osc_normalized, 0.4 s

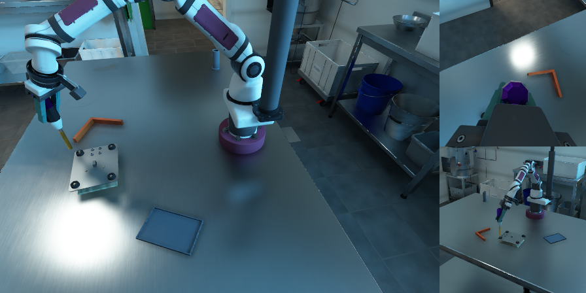R 573 9 197, 42 -26 -87, -54 -84 0, 32. Camera 218 646 588, -15 -72 -68, -98 20 0

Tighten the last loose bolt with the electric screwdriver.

[0.014, -0.051, -0.024, 0.000, 0.000, 0.000, 0.43]
